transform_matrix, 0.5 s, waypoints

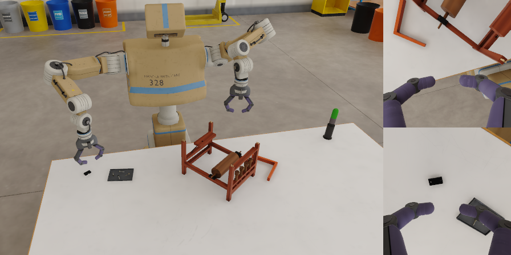R 375 -411 77, 0 1 -100, -40 92 1, 36, tips 0 -27 130, 0 26 131. L 363 287 252, 1 0 -100, -26 -96 0, 35, tips 0 26 130, 0 -25 131. Base. Camera 1525 -185 1006, -81 17 -56, 21 98 1
right matrix: -0.918 -0.397 -0.004 0.375 -0.397 0.918 0.011 -0.411 0.000 0.012 -1.000 0.077; gripper: 0.036; thumb: 0.000 -0.027 0.130; index: 0.000 0.026 0.131
left matrix: 0.965 -0.262 0.009 0.363 -0.262 -0.965 -0.005 0.287 0.010 0.002 -1.000 0.252; gripper: 0.035; thumb: 0.000 0.026 0.130; index: 0.000 -0.025 0.131
base: 0.000 0.000 0.000

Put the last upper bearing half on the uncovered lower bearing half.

right matrix: -0.815 -0.580 0.001 0.366 -0.580 0.815 0.005 -0.443 -0.004 0.004 -1.000 0.021; gripper: 0.039; thumb: 0.000 -0.028 0.130; index: 0.000 0.027 0.131
left matrix: 0.965 -0.264 0.001 0.361 -0.264 -0.965 -0.004 0.287 0.002 0.004 -1.000 0.248
